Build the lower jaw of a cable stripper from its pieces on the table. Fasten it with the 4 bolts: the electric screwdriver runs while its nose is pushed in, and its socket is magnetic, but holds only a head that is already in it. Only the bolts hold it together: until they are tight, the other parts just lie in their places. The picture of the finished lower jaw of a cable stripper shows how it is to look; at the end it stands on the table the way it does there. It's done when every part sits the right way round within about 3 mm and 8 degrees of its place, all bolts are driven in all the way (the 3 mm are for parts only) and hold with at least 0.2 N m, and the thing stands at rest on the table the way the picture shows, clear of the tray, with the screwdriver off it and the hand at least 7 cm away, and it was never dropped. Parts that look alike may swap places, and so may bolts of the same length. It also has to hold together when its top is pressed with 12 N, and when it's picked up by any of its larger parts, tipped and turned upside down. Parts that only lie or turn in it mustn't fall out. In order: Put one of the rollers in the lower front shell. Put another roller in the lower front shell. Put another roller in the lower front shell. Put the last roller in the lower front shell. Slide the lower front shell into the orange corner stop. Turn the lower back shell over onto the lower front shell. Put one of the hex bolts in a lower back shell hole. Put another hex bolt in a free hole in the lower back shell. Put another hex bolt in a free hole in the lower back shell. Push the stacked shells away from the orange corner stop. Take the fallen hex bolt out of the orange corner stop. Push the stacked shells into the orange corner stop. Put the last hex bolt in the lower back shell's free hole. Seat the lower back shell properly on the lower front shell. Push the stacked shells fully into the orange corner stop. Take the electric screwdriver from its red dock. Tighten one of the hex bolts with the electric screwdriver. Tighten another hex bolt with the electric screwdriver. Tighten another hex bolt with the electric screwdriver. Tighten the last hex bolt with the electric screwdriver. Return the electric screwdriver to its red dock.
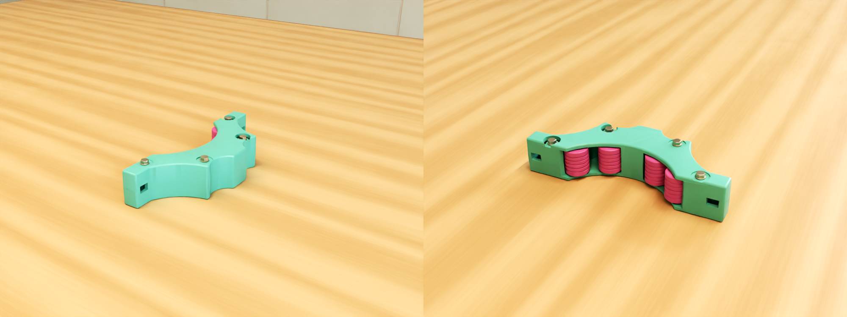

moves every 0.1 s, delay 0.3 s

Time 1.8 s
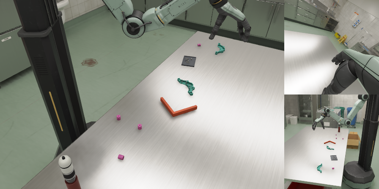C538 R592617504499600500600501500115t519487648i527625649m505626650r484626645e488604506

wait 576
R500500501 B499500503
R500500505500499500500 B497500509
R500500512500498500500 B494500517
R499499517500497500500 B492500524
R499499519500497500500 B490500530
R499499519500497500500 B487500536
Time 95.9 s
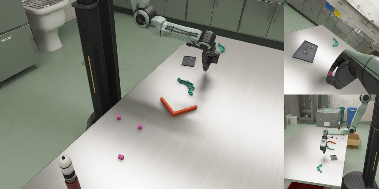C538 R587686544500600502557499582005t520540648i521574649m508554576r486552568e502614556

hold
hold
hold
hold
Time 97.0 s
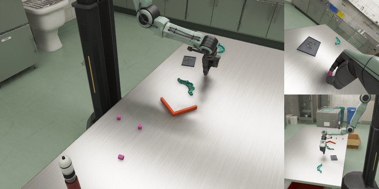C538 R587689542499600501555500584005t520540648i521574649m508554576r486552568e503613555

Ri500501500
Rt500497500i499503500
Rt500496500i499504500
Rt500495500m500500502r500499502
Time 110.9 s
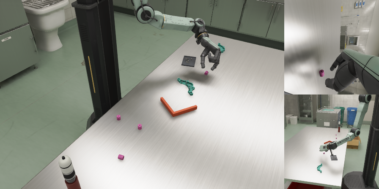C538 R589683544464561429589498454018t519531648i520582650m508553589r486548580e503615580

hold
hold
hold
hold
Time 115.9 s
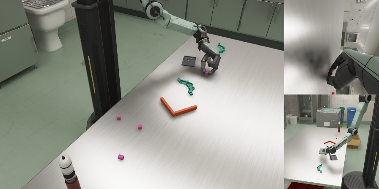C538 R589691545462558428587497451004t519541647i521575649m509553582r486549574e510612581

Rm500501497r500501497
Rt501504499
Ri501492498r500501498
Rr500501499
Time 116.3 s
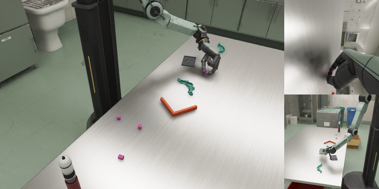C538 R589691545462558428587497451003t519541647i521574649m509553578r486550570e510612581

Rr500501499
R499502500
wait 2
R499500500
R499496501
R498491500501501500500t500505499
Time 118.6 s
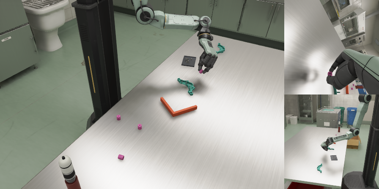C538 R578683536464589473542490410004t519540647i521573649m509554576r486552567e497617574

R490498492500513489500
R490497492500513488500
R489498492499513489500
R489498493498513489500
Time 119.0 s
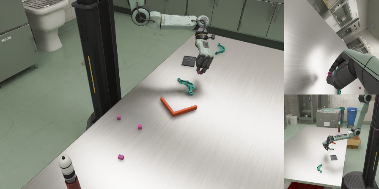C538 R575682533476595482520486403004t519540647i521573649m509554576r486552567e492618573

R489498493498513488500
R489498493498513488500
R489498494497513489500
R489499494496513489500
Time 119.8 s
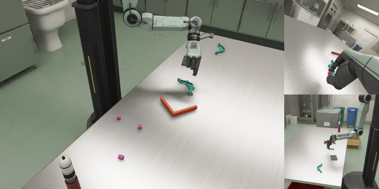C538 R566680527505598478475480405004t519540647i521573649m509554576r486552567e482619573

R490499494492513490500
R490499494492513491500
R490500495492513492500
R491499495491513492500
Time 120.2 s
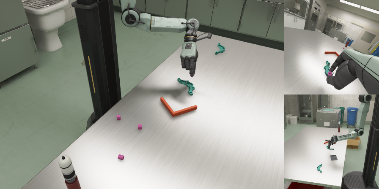C538 R562679524515593466453476415004t519540647i521573649m509554576r486552567e480619573

R490499495490513492500
R491500495490512493500
R492502495491511495500
R494504496493509496500
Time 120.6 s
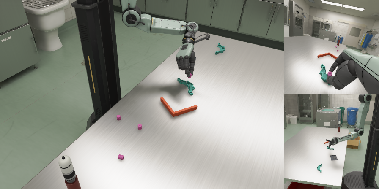C538 R558679521518585450434473430004t519540647i521573649m509554576r486552567e481619573

R496505498495506497500
R498506499
R499506499500501500500
hold
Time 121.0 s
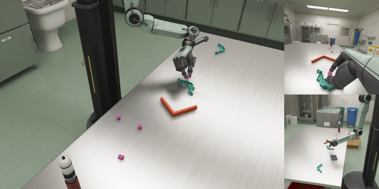C538 R555680518517577439423471443004t519540647i521573649m509554576r486552567e486619573

R500501500
hold
hold
hold
hold
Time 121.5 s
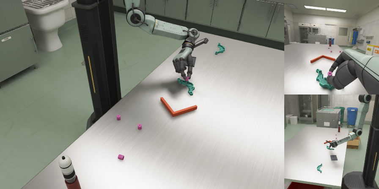C538 R555682518516577439423471443004t519540647i521573649m509554576r486552567e487619573

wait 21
R500501500499500500500
R500502500497499501500
R501503501496499501500
R501504501497499500500
hold
R500501500
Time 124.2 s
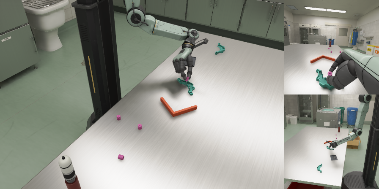C538 R555682518516576436424469444004t519540647i521573649m509554576r486552567e488618573

R500501501
R501502501
R502502501
hold
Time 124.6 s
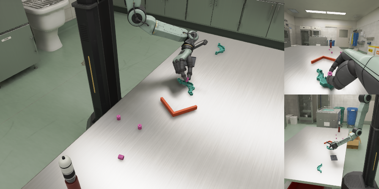C538 R555683518516574435424468444003t520541647i521573649m509554576r486552567e488618574

R500500500
R499500499
R498500498501500499500
R498500498503500497500
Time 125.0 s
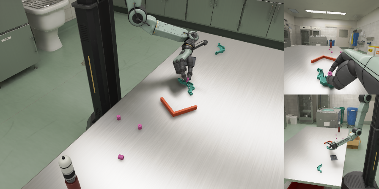C538 R556684519516574435424468444003t519541647i521573649m509554576r486552567e489618574

R498500498506500493500
R497500498509500490500
R496499497510501488500
R496499497509500489500
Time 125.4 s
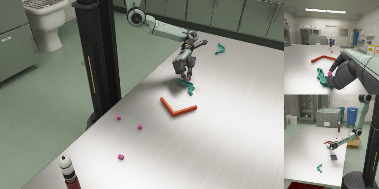C538 R555684518519576438423472443003t520541647i521573649m509554576r486552567e485619573

R498499498506500492500
R499500499503500496500
R500500500
hold
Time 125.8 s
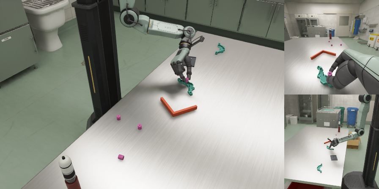C538 R554683517531580449420493441003t520541647i521573649m509554576r486552567e476619573

hold
hold
hold
hold
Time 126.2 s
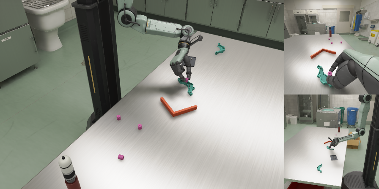C538 R554683517533580450420496441003t520541647i521573649m509554576r486552567e475619573

hold
hold
hold
hold
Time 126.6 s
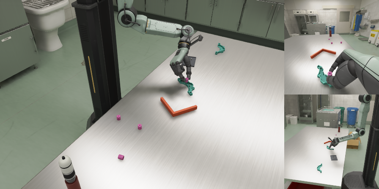C538 R554683517533580450420496441003t520541647i521573649m509554576r486552567e475619573

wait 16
R500501500
R500502500
R500504500
R500505500
R500505500
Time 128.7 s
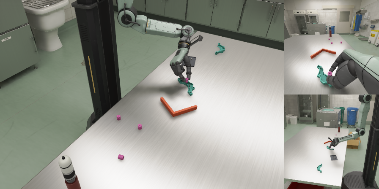C538 R554684517533580450420496441003t520541647i521573649m509554576r486552567e475619573

R499504500
hold
hold
hold
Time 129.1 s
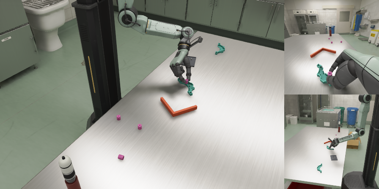C538 R554686517533580450420496441003t520540647i521573649m509554576r486552567e476619573

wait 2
Ri501494499
Rt500503499i500497499
Rt500499500i500500499
Ri500500499
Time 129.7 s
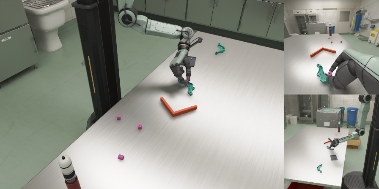C538 R554686517533580450420496441004t520541647i521573649m509554576r486552567e476619573

Ri500501500
Rt500499500
Ri500501500
hold
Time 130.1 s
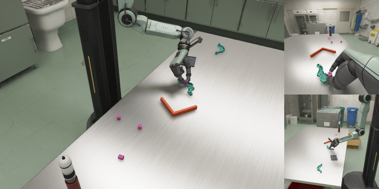C538 R554686517533580450420496441006t519539647i521574649m509554576r486552567e476619573

hold
Rt500498501i499501501m500498504r500498504
Rt500496501i499502501m500497505r500499506
Rt500495501i499504501m499499508r500499506
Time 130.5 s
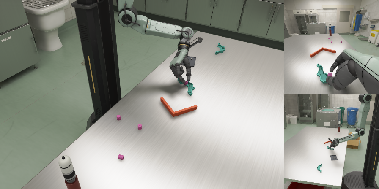C538 R554686517533580450420496441007t519538647i521575649m509554576r486552567e476619573

Rt500495500r500499506
Rm500501505r500499505
Rt500498500i500501500m500501504r500499504
Rm500500503r500499503
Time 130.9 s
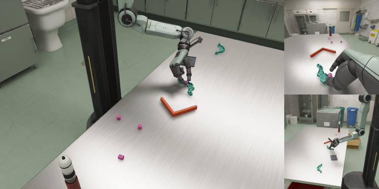C538 R554686517533580450420496441013t519533648i520579650m508552584r486549575e476619573

Rm500500503
Rr500500501
Rm500501501
hold
hold
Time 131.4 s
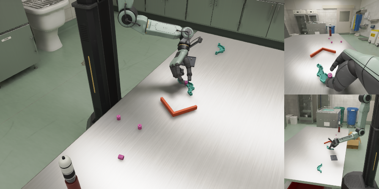C538 R554686517533580450420496441016t519531648i520581650m508552589r486548580e476619573

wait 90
R500498500
R500494499
R498490497501499500500
R496486494503498502500i500501500
R492485487505495504500t501499500
R488485480507493506500
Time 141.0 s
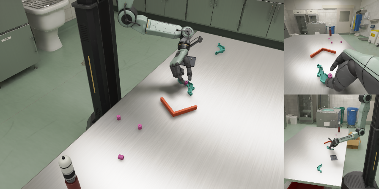C538 R554684517533580450420496441016t519531648i520581650m508553589r486548580e474619573

R485486476509491509500
R482488473510490510500
R481489472509490511500
R480490472508489511500
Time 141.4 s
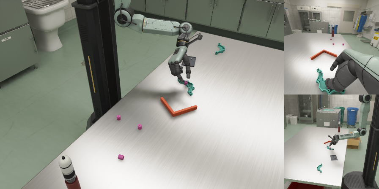C538 R550678511531587461425497434017t520530648i520582650m508553589r486548580e469619574

R481491472508489512500
R482493471508490513500
R482495471508490513500
R482496471507490513500
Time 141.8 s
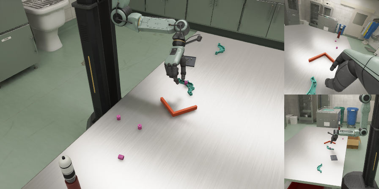C538 R541674499521596479438496421017t520530648i520582650m508553589r486548580e468619576

R483498471506490514500
R483499471506489514500
R483500472505489514500
R483501472504490515500
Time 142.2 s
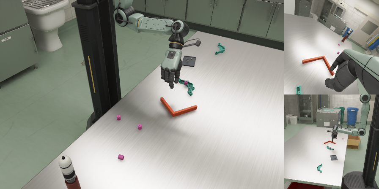C538 R532672487503600494452496412017t520530648i520582650m508553589r486548580e474619573

R483501473504490515500
R483500473503490515500
R483500473503489515500
R482501474502489515500
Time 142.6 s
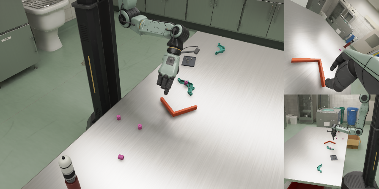C538 R524672475482598501469495405018t520530648i520582650m508553589r486548580e480619566

R482504474501490515500
R483505473501490515500
R483506474500489516500
R483507475499489516500
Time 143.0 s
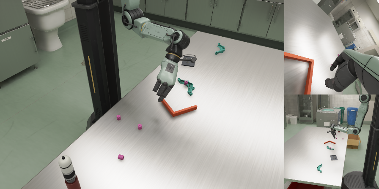C538 R515672463460592501486495401018t520530648i520582650m508553589r486548580e484618560

R483509476498489515500
R483510476498489515500
R483513477498489514500
R483514477497489514500
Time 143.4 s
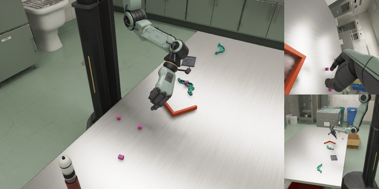C538 R506675451440580494503495400018t520530648i520582650m508553589r486548580e487617555

R485514480496490512500
R488514485497493509500
R493512491498495506500
R497509496
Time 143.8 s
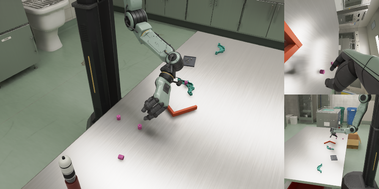C538 R498680440426564481520494402018t520530648i520582650m508553589r486548580e488616550

R499506499
hold
hold
hold
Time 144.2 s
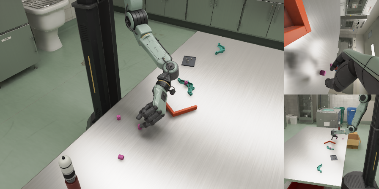C538 R495684436422558475526494404018t520530648i520582650m508553589r486548580e488615548

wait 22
R500501500
R500503500499500501500
R500506500
R500510500
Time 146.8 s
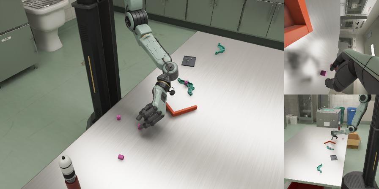C538 R495684436423558475526494404018t520530648i520582650m508553589r486548580e488615548

R500512500
R500509500499500500500
R500506501
hold
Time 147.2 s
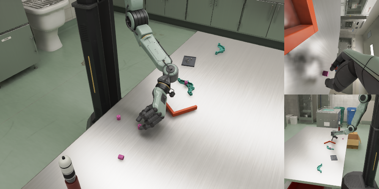C538 R495687436422557475526493404018t520530648i520582650m508553589r486548580e489615546

hold
Rt500501500i500498500
Rt500504500i500496500
Ri500496499
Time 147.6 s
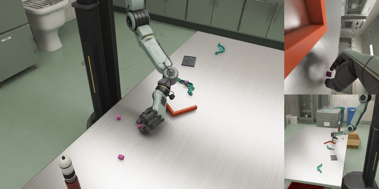C538 R495690436422557474526492404018t520530648i520582650m508553589r486548580e490614545

Rt500507499i501493498m500500497r500500497
Rt500508498i501492498m500500496r500500496
Rt500507498i501493498m500500496
Rt500505499i500495499m500500496r500500497
Rm500500496r500500497
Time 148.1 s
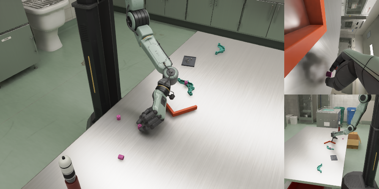C538 R495690436422557474526492404008t520536648i521575649m508553587r486548578e490614545

Rt501505499i501495499m500500496r500500497
Rt501506499m500500496r500501497
Ri501495499m500500496r500501497
Rm500500497r500501497
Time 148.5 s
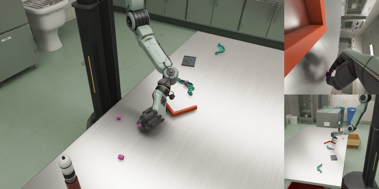C538 R495690436422557474526492404004t520539647i521572649m508553582r486548574e490614545

Rt500506499i500494499m500501497r500501497
Ri500493498
Rt501507498i501493498r500501498
Rt501508498i501492498r500502499
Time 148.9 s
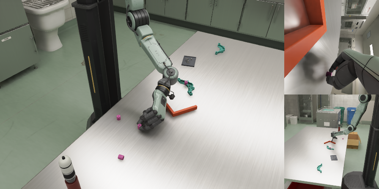C538 R495690436422557474526492404003t520540648i522572649m508553578r486550570e490614545

hold
hold
hold
Rt501508498
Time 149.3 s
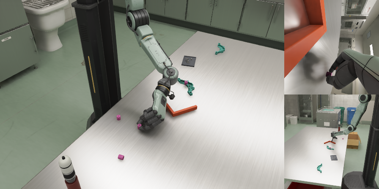C538 R495690436422557474526492404003t520540648i521571649m508554576r486552567e490614545

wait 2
R499497499
R499492499i501491498
R500488500501500498500
R500487501502499496500
R500487501503499493500t501509498
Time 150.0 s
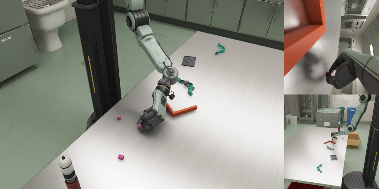C538 R495689436422557474526492404003t520540648i521571649m508554576r486552567e489614546

R500488502504499489500
R499491502505498486500
R499493502506497484500
R499494501506498483500
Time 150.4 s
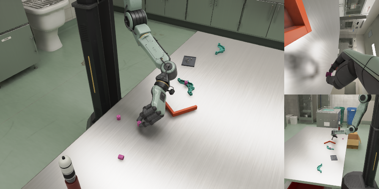C538 R495684437428565476527494404003t520540648i521571650m508554576r486552567e485616551

R499495501506498483500
R499496501506498483500
R499498502506498483500
R499499502506498483500t501508498
